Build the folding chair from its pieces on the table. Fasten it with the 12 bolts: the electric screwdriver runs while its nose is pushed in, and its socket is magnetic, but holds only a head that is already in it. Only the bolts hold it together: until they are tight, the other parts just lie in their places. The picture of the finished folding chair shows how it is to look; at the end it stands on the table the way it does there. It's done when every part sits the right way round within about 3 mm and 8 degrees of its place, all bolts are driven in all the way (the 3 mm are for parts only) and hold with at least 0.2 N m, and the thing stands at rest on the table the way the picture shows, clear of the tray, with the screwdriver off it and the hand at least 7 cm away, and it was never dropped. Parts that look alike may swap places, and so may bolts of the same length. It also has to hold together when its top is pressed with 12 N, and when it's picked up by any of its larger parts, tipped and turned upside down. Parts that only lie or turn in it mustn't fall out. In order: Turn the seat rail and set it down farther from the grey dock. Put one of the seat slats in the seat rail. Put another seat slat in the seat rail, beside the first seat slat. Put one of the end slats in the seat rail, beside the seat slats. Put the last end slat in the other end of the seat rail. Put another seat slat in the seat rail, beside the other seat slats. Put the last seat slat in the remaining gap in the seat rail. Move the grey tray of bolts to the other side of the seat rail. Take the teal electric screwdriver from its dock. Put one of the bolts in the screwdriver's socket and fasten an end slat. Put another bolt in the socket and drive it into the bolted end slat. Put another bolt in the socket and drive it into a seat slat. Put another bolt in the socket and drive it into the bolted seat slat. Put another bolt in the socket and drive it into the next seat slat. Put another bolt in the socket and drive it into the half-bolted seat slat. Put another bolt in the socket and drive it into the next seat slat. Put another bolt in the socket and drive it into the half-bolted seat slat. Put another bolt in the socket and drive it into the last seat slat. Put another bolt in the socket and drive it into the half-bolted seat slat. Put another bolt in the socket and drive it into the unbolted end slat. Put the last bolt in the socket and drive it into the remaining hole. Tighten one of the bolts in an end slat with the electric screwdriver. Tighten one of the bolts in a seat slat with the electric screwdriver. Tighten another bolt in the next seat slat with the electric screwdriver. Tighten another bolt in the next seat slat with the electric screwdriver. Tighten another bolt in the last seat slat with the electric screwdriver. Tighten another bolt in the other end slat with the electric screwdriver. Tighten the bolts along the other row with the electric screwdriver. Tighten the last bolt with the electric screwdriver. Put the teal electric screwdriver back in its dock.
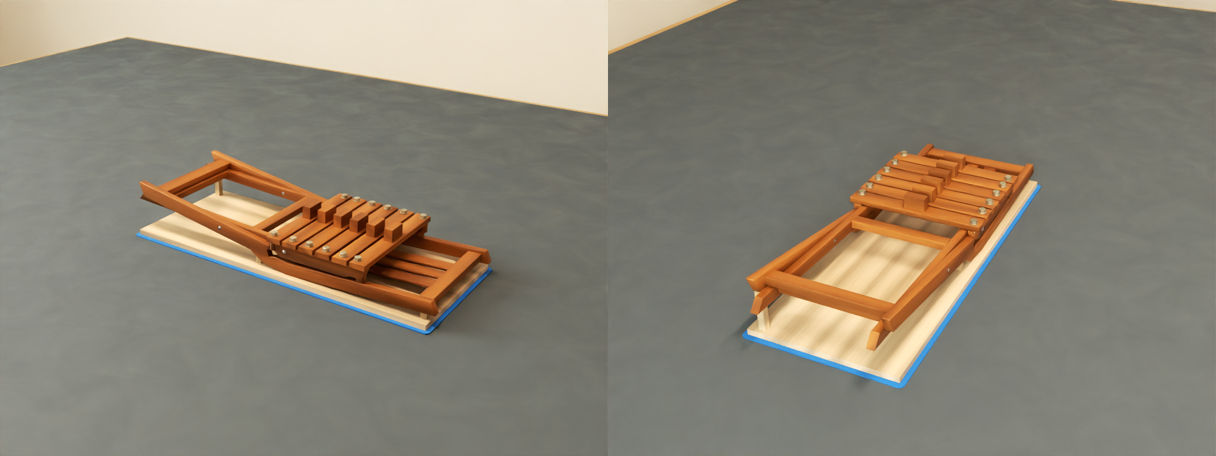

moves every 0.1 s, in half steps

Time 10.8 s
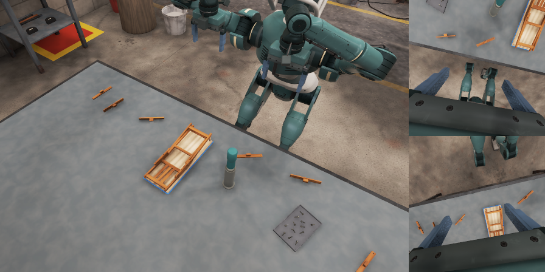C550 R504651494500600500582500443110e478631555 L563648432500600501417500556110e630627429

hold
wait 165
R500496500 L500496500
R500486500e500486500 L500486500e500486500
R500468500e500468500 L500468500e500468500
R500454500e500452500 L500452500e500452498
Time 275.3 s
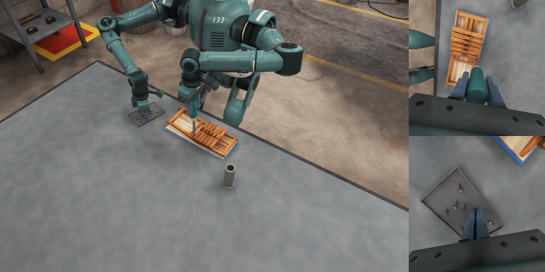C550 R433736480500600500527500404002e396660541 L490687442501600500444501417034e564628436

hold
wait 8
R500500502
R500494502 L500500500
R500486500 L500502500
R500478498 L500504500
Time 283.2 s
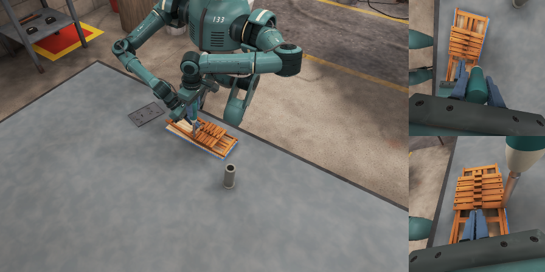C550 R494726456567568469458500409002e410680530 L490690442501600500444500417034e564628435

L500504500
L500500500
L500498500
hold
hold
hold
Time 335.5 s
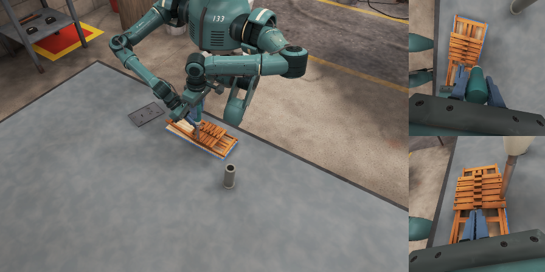C550 R494726456567568469458500409002e409673528 L494690439501600500444501417034e569629435

L498476500
L498476500
L498474498
L496472497
R496500501 L494470497
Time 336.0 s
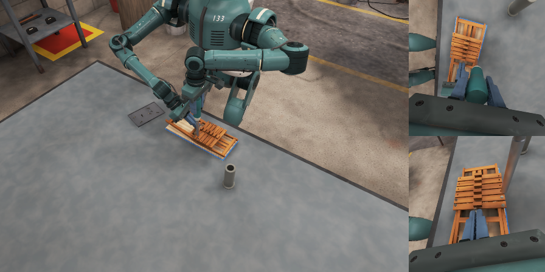C550 R494726456567568469458500409002e409673528 L494683439501600500444501417034e568627436

R491492503 L494472497
R483476495499500496500 L494470497
R474460485496500489500 L491466494
R458456470492500478500 L480460486
R445454456485498467500 L467458478
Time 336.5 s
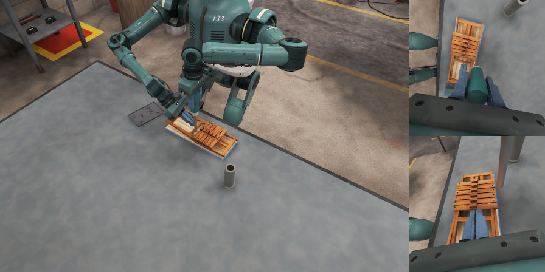C550 R489719453572562467458501409002e406674532 L491675438501600500444501417034e566624437

R435462444480498454500 L456458474
R432468437477500447500 L451460475
R447476440478502453500 L456470482
R466478448482502462500 L463480490e462486508
R493484460488502478500 L476492496
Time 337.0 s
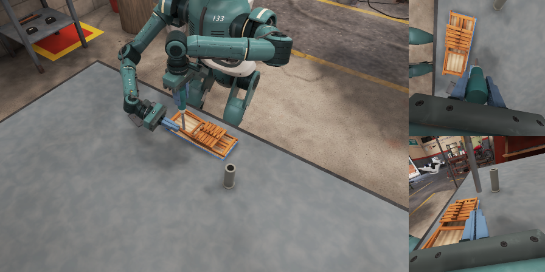C550 R474711439589523460459501409002e415691534 L480667432501600501444501417034e554620438

R509490471494500489500 L488498500
R518494481 L495502503
R514496488
hold
L500498500
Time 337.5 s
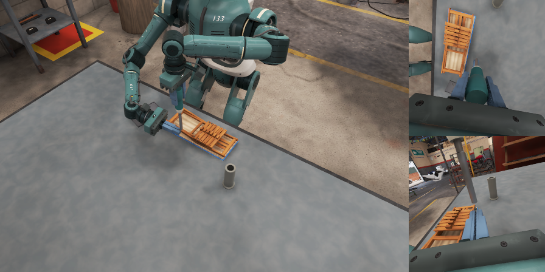C550 R477710434590517460459501409002e419692530 L478667432501600500444501417034e552620438

hold
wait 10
L498500502
L495500503
L493502505
L493502505
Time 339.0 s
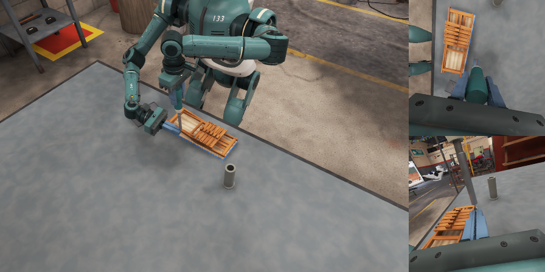C550 R477710434590517460459501409002e419692530 L477667433501600500444501417034e552620438

L495502505
L495502503
L497504504
L498504502
L500504500
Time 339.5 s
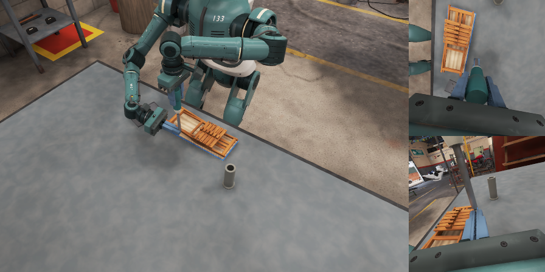C550 R477710434590517460459501409002e419692530 L476668434501600500444501417034e551620438

L500504500
hold
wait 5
L500500500
L500504500
hold
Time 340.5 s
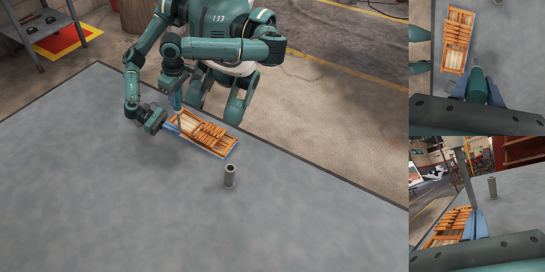C550 R477710434590518460459501409002e419692530 L476669434501600500444501417034e551621438

L502506500
hold
L500504500
L500504500
R500496500
L500506500
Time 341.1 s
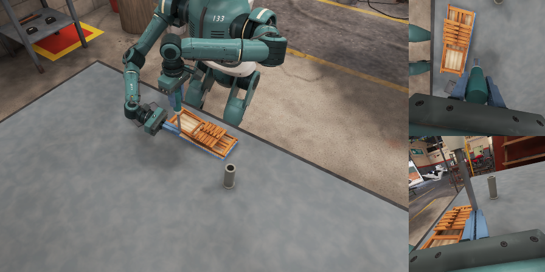C550 R477710434590518460459501409002e419692530 L476670434501600500444501417034e551621438

hold
L500506500
hold
L500506500
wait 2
L502504500
L502500500
hold
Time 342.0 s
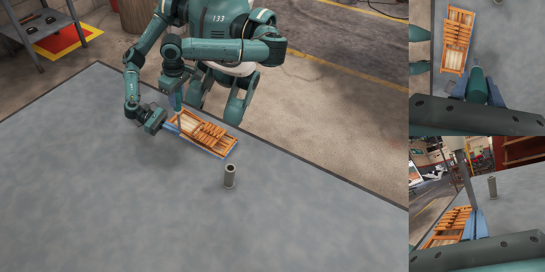C550 R477710434590518460459501409002e419692530 L477670434501600500444501417034e551621438

L500500500
hold
hold
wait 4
R500498500500500500515
R500498500500500500507
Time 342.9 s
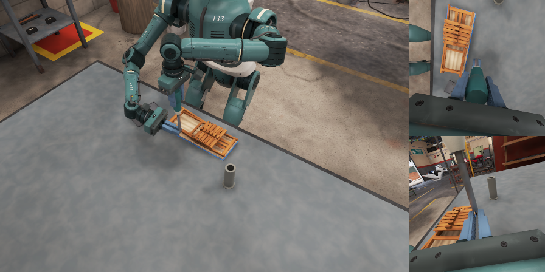C550 R477710434590518460459501409012e419692530 L477670434501600500444501417034e551621438

L500500500
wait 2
L500496500
R498502502500500498497 L500492500
R493500505 L506488499
R486502510500500502500 L516488501
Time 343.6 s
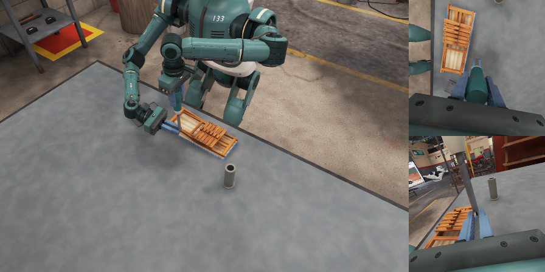C550 R476709434590517460459501409008e419692530 L477669434499600501444500417034e551621438

R472506522502502513500 L535492510
R462506534502500523503 L549500525
R454508553506498538500 L562510539
R448512568509498552500 L576520552e575504501
R441514581511496567500 L583524559
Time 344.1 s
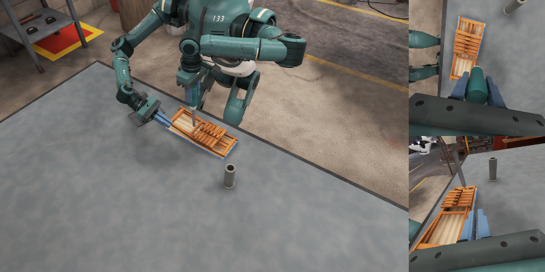C550 R465712447580547462460492408006e406683539 L492672443501600500444500417034e565621438

R440516589513492577500 L584524563
R437516595516490582500e446384529 L579526560
R435514596519488580500 L570528555
R432512598521486581500 L553526544e547512508
R433514596523486579500 L539522531
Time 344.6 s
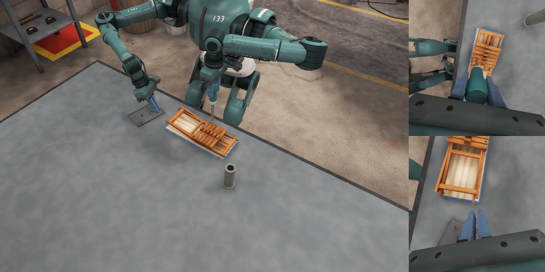C550 R448715472531593478479484404006e393657547 L510679456500600500444500417034e582625440

R433520594525486577500 L525518519
R434528588526486572500 L513514508
R442536577524486563500 L504506503
R452544565521488552500
R466546547518492540500
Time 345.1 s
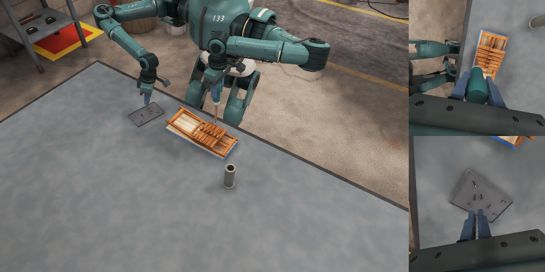C550 R434724492478597497496496400006e394648544 L513681458501600500444501417034e585627440

R478544531512496526500
R489534516506498513500
R495522507
R500512502502500502500
hold
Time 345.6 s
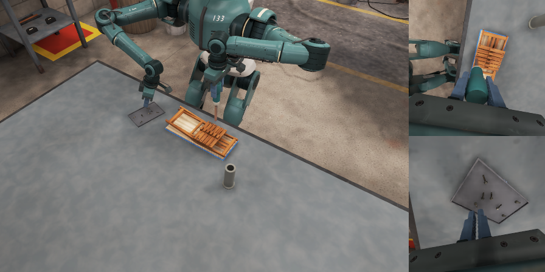C550 R432731495469595500498500400006e396651541 L512681458501600500444501417034e585627440

hold
hold
hold
hold
hold
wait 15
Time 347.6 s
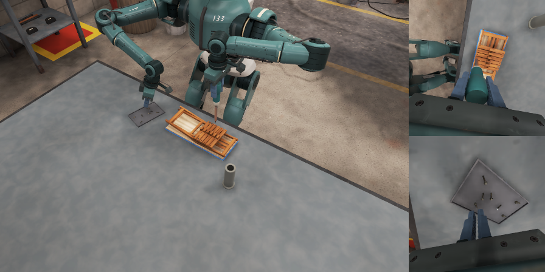C550 R432731495469595501498500400006e396651540 L512681458501600500444501417034e585627440

hold
hold
hold
L500500500
R500504498 L500504500
R500510498500502500500 L500510502
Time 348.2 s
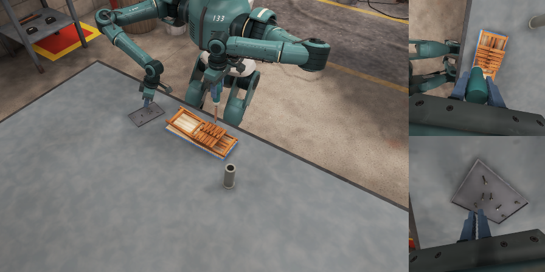C550 R432731494469595500498500400006e396651540 L512682458501600500444501417034e585627440

R500516500 L498516502
R498518500 L495518503
R498516500 L498516502
R500512500 L500512500
R502508500 L500510500
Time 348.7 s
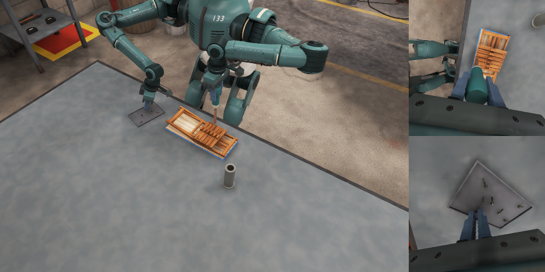C550 R431735494469595501497500400006e396654539 L512686458501600500444501417034e584629439

R500506500 L500506500
L500504500
hold
hold
R500500500500502500504
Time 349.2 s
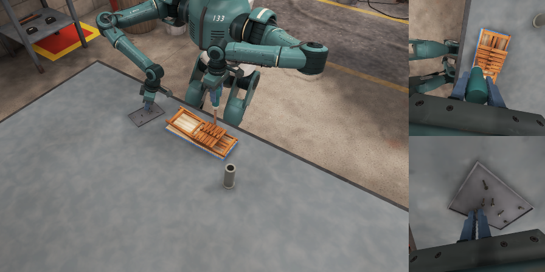C550 R432735494469595501497500400006e397654539 L512688458501600500444501417034e584629439

R500500500500502500504
R500500500500500500497
hold
hold
hold
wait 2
